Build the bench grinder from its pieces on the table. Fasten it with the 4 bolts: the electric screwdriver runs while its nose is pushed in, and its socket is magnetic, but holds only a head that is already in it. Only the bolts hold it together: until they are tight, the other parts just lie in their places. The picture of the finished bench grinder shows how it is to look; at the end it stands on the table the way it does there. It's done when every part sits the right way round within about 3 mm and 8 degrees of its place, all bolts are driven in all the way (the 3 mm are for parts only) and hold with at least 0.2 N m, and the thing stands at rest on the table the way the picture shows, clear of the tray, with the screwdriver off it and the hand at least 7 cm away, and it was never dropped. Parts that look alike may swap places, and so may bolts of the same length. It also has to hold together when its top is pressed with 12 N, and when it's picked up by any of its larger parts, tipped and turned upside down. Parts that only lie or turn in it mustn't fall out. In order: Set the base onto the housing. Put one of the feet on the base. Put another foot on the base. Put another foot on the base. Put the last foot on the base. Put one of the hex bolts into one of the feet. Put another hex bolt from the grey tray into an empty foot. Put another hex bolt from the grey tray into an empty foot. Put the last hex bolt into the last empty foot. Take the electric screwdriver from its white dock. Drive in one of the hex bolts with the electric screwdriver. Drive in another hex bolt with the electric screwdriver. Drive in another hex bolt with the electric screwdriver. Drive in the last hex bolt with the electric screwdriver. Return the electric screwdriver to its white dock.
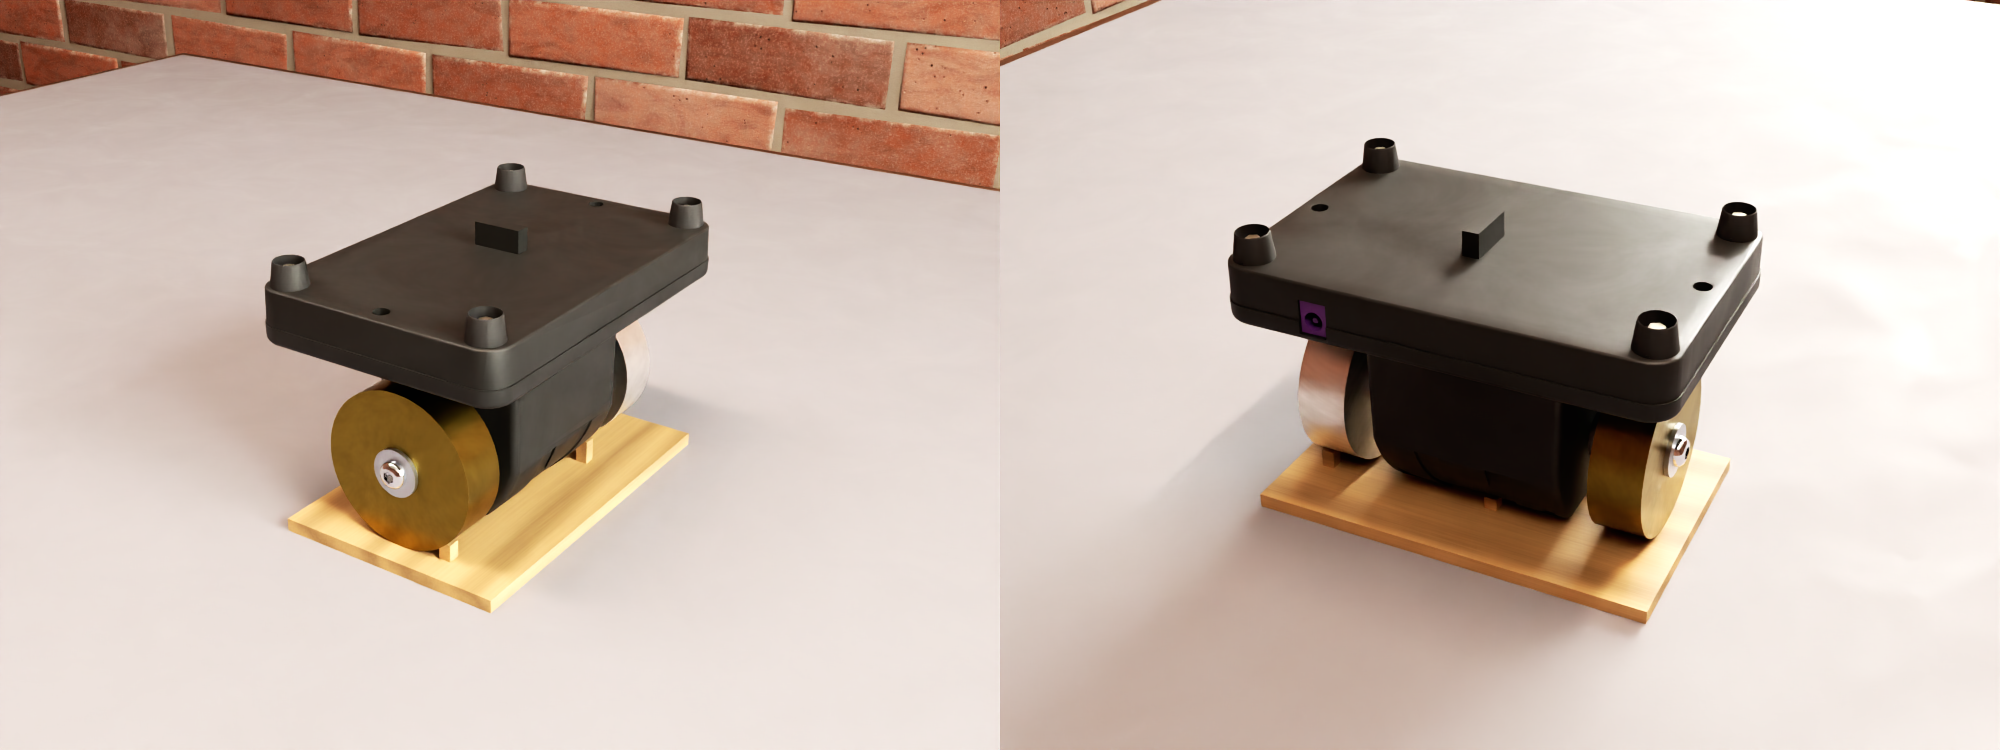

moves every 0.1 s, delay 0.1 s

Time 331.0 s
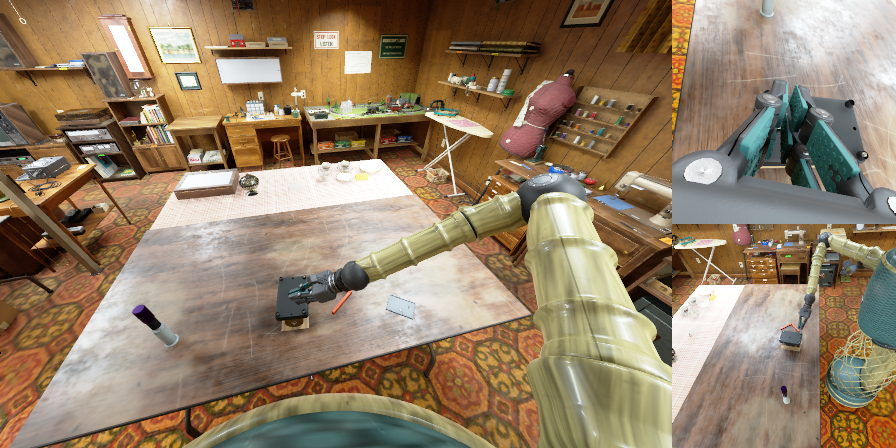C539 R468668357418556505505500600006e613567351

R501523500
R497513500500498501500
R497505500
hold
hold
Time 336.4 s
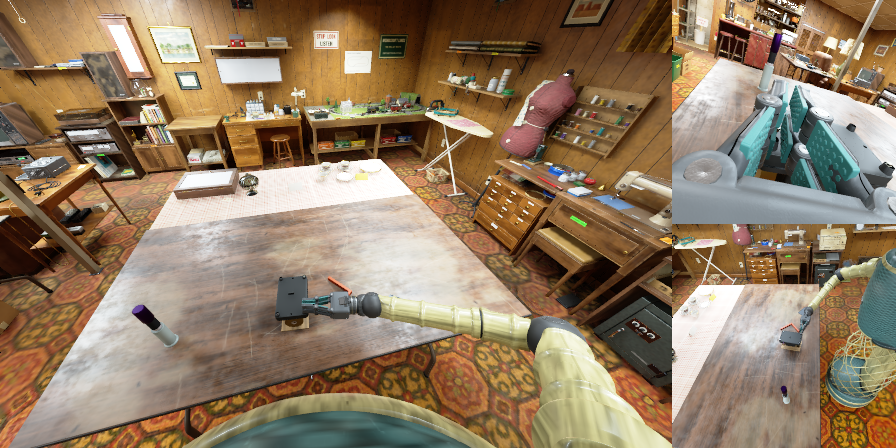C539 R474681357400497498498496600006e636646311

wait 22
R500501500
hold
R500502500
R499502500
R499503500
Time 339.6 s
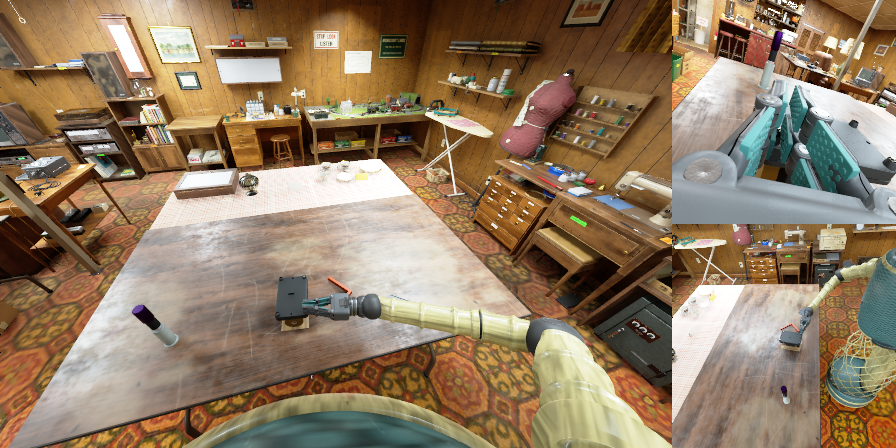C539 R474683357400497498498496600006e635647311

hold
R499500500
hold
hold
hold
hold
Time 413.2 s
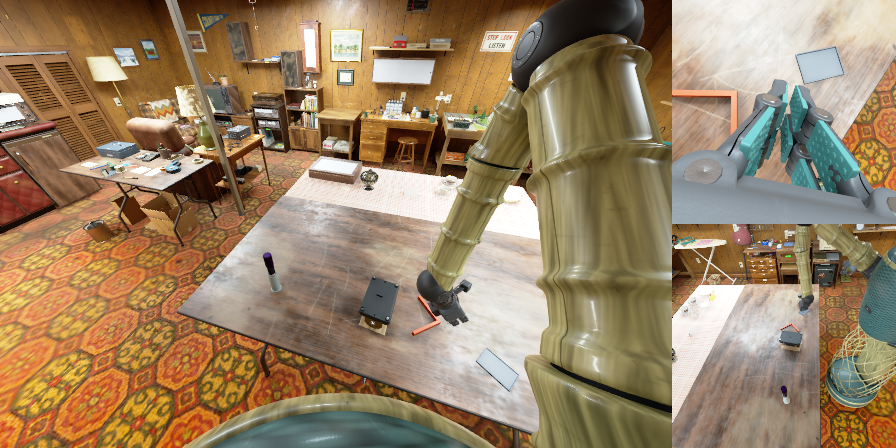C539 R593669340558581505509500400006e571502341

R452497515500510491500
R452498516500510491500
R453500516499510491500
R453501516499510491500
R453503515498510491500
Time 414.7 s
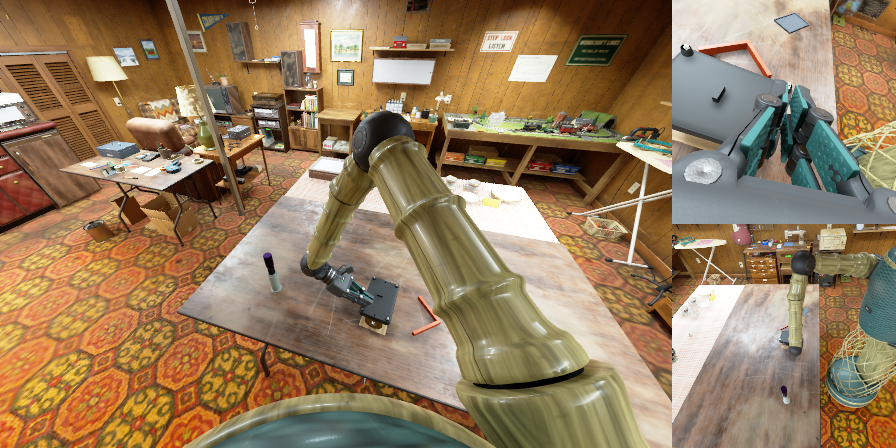C539 R526680361580553472468499405006e523540357

Re503500501
hold
hold
hold
hold
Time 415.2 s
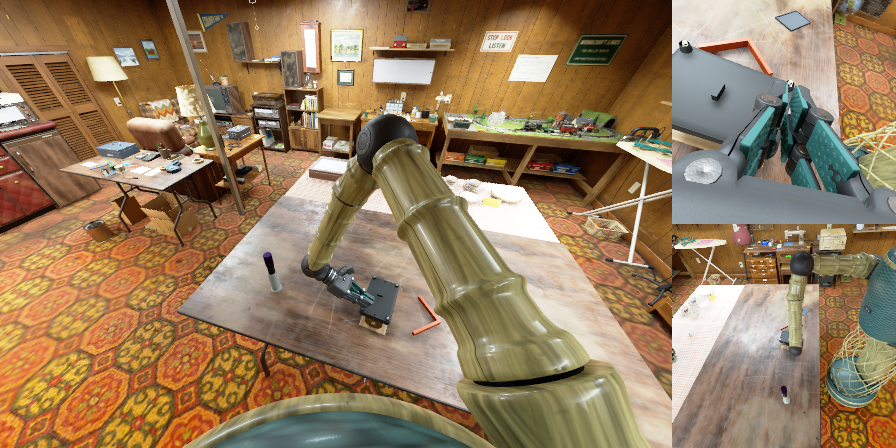C539 R526681361580553473468500405006e523540357

hold
hold
hold
hold
hold
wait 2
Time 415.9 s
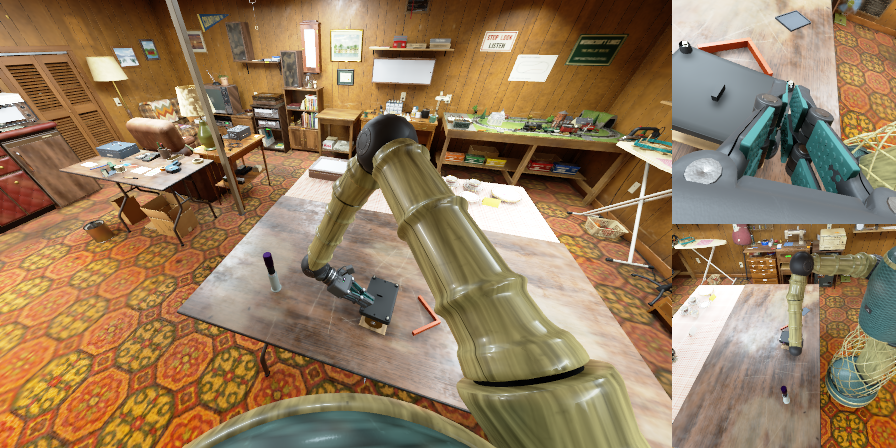C539 R526681361580553473468500405006e524540357

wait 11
R499500500499500496500
R496501501497500490500
R494502502495500486500
R494503502495500485500
R495503501495500485500
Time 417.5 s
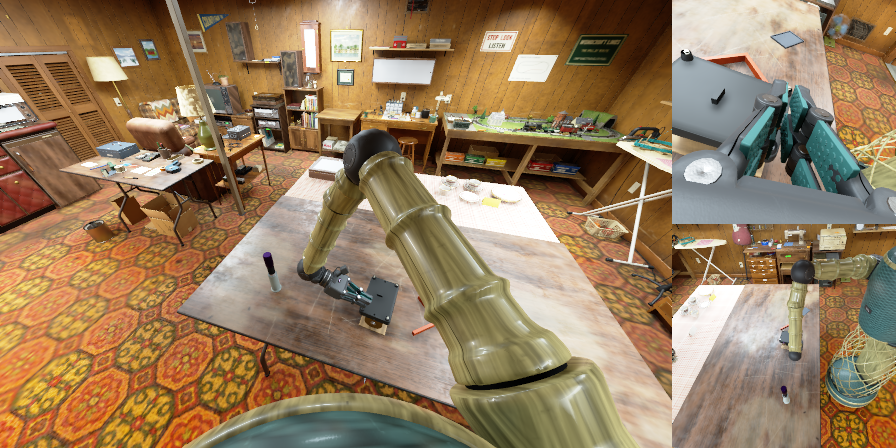C539 R525681362587539470468499405006e517546357

R495503501495499485500
R495503501495499485500
R494504501495500485500
R495504502495500485500
R496504502494499485500
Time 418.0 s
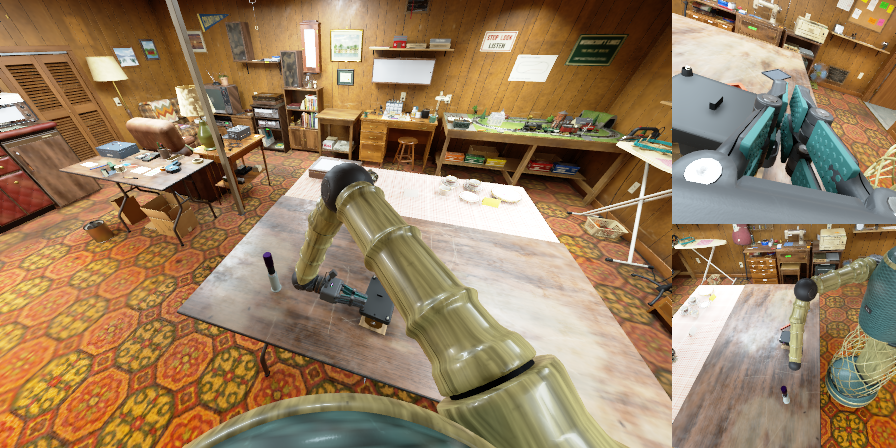C539 R521683363594508467467499406006e504567356

R497505501496499490500
R498505500499500495500
R499504499500500499500
hold
hold
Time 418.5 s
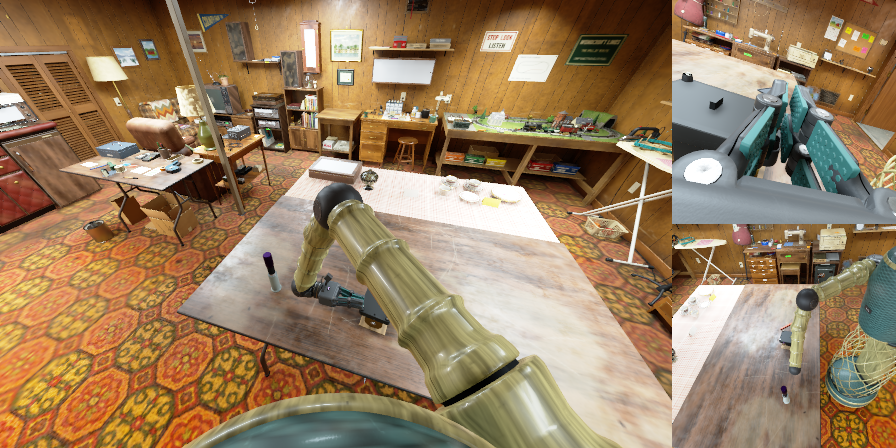C539 R520685363595497468468499405006e501575355

R500500500
hold
Re522506509
hold
hold
hold
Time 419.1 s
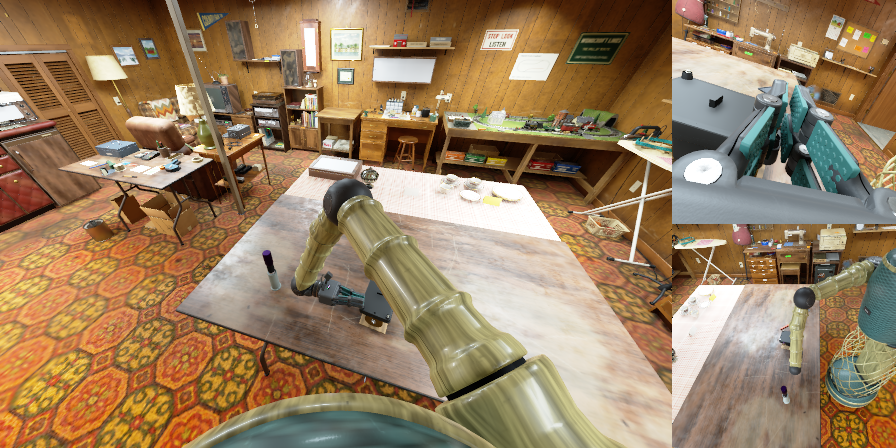C539 R520683363595498468468499405006e506573357

hold
hold
hold
hold
hold
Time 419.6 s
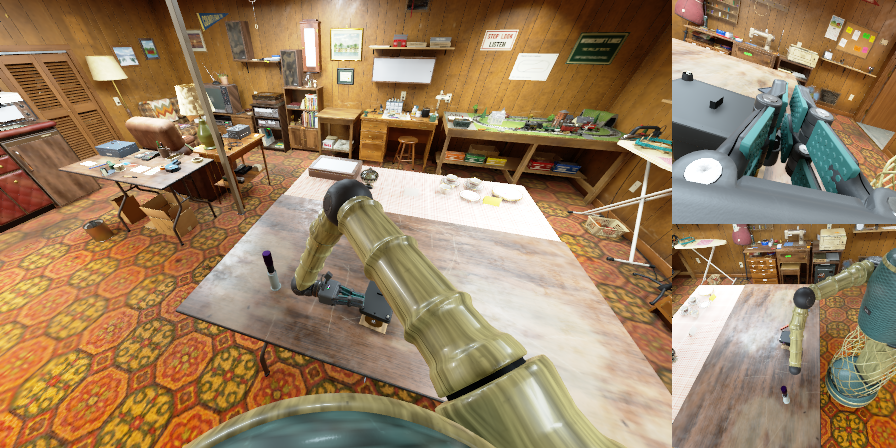C539 R520683363595498468468499405006e506573357

hold
hold
hold
hold
hold
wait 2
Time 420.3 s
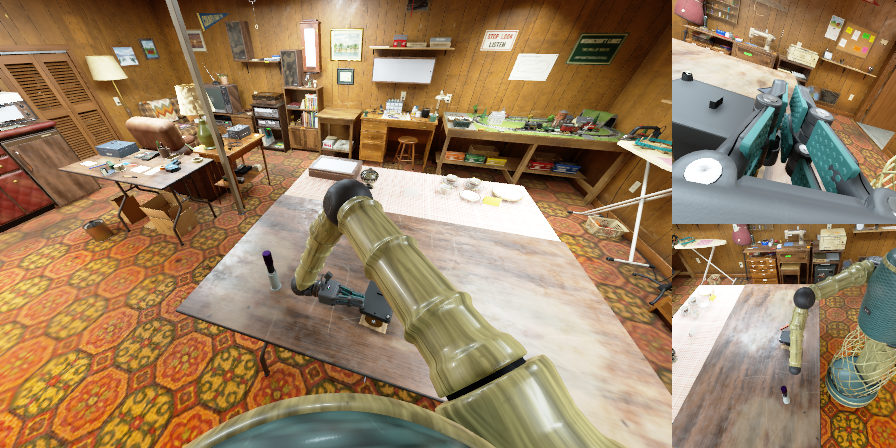C539 R520683363595497468468499405006e506573357

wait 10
R500501500
R500503500
R500503500
R500503499
R500503499
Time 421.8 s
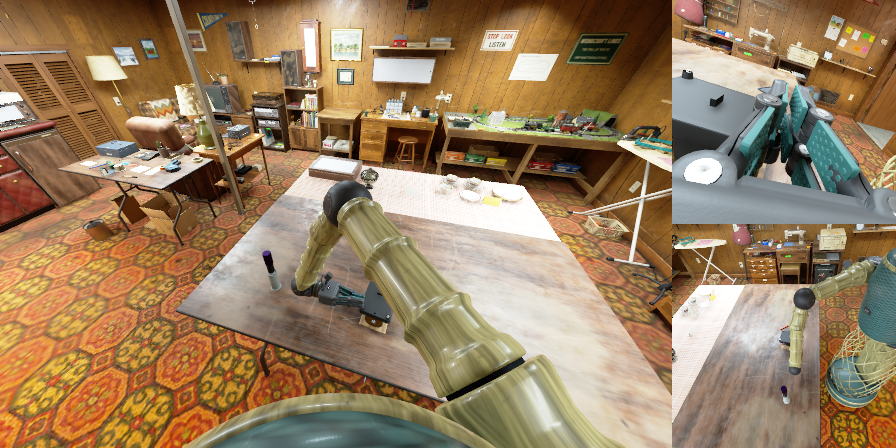C539 R520684363595498468468499405006e506575357

R500503499
R500502500
hold
hold
hold
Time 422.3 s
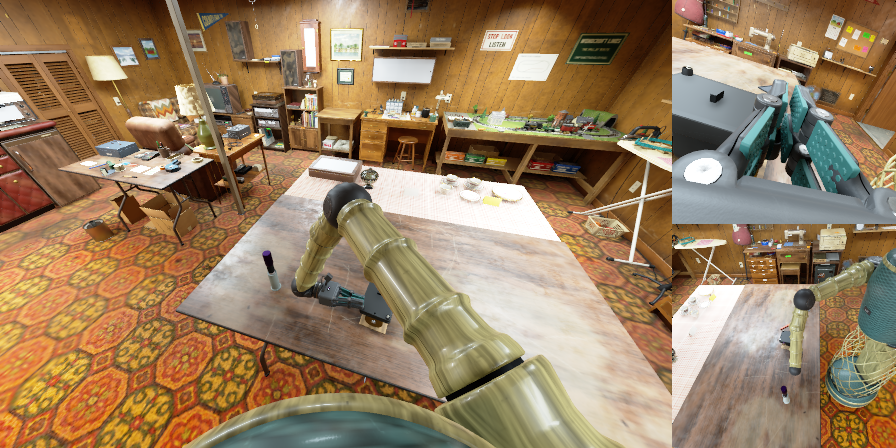C539 R520685363595498468468499405006e506576357

hold
Re511504504
hold
hold
hold
hold
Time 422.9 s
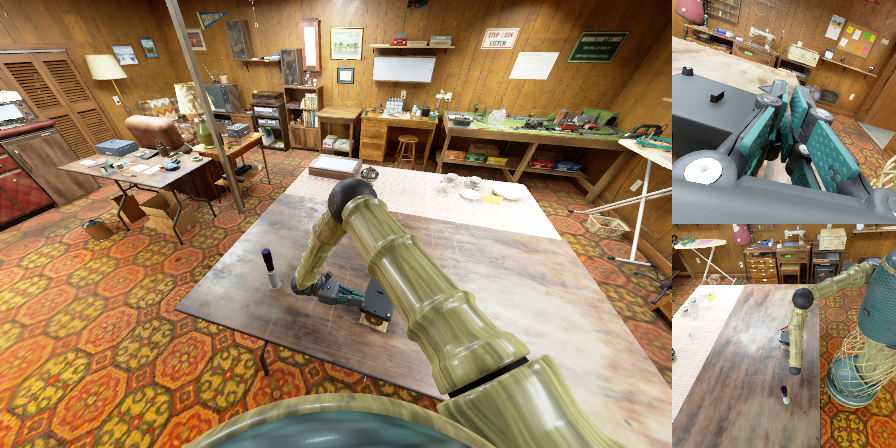C539 R520682363595498468468499405006e509574358

hold
hold
hold
hold
hold
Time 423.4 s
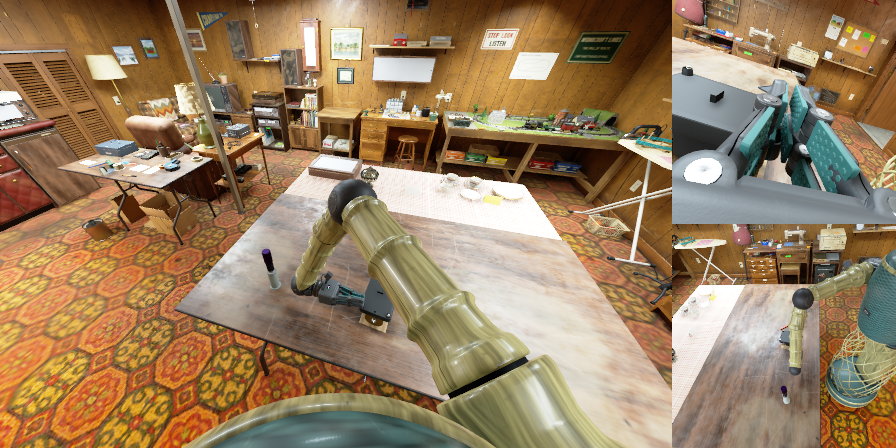C539 R520682363595497468468499405006e509574358

hold
R500500500500500500508
hold
R500500499500500500515
hold
R500500500500500500492
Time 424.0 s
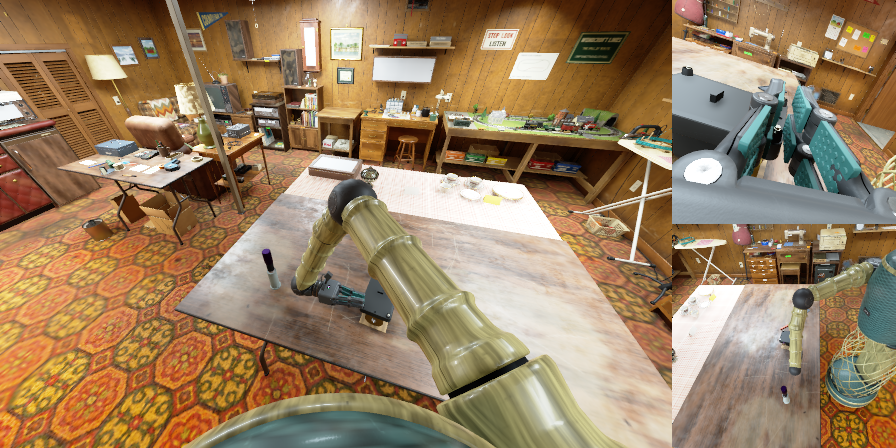C539 R520682363595497468468499405022e509574358

hold
hold
hold
hold
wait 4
Re509503503
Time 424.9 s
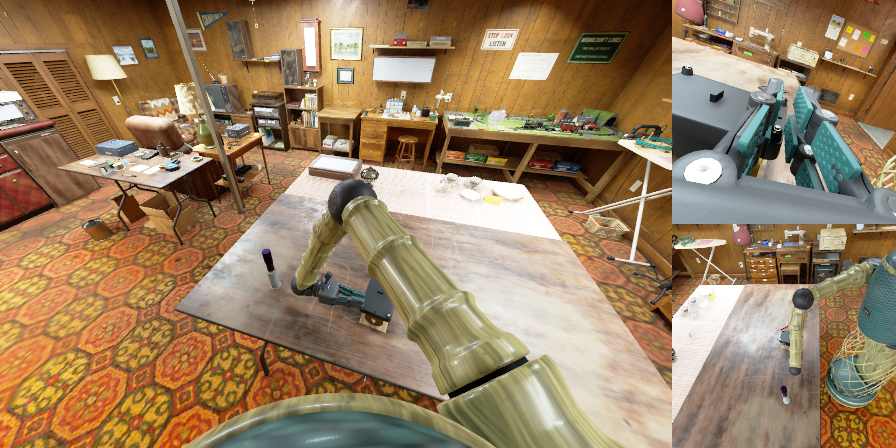C539 R520682363595497468468499405014e509574358

hold
hold
R500499500
hold
hold
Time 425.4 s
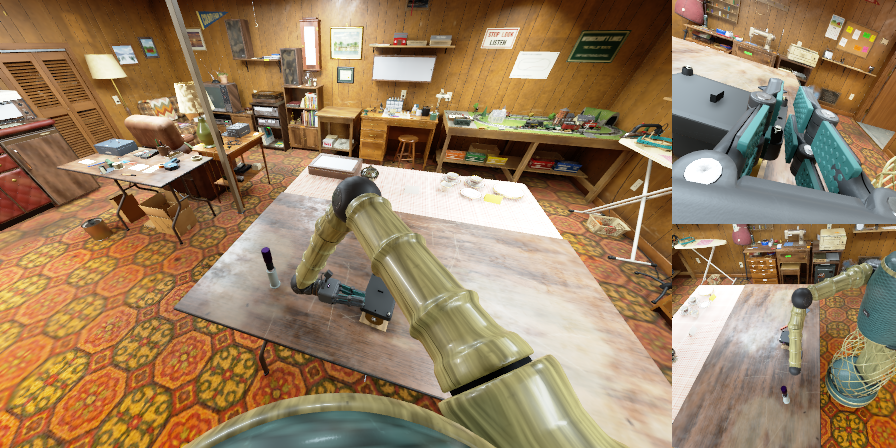C539 R520680363595497468468499405014e511573359

hold
hold
hold
hold
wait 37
R499498500
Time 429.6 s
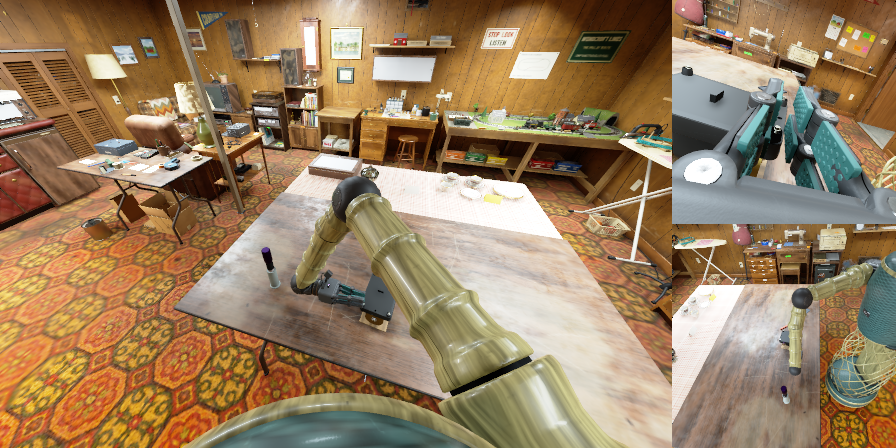C539 R520680363595497468468499405014e511573359

R497493501
R494485502500500500534
R490474503501500502500
R484466506502500506500
R476462510503499511500
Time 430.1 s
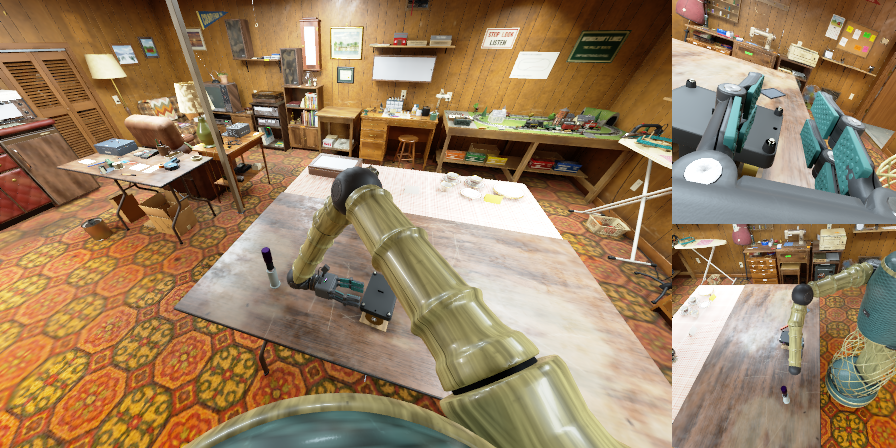C539 R516670365595502468468499405048e511562358

R469465514505499516500
R463470518507499520500
R459474520508499524500
R459479520508498525500
R457482521508498526500
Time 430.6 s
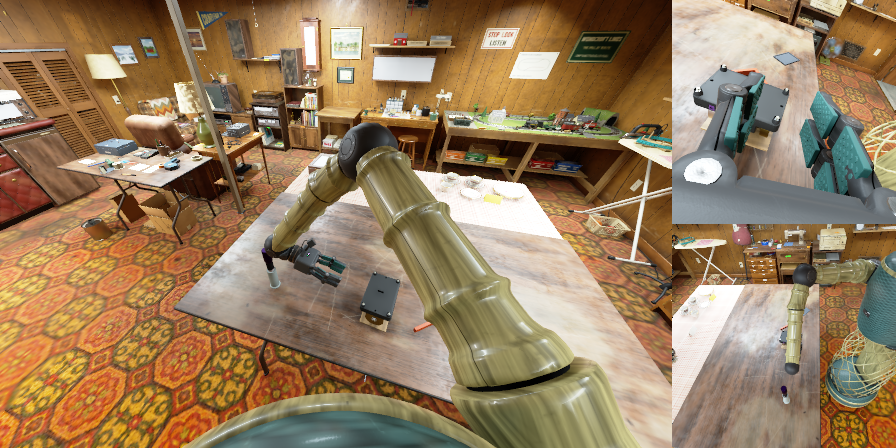C539 R498655373589537473471499404048e515543355

R455485521507498526500
R452487523507498527500
R453489524507499527500
R453491523507498527500e517490500
R454493523507498527500
